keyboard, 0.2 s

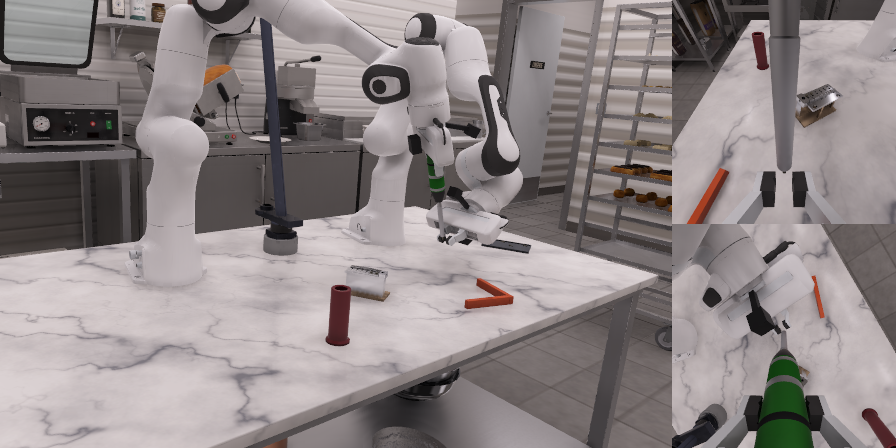R 240 180 1304, 24 95 20, 14 17 -98, 35. L 295 361 1349, -67 51 -54, -63 0 77, 14. Camera 1257, 2 25 97, 100 -6 0

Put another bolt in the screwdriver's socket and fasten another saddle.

R> a1 r5 s1 x35 L> d5 r4 w4
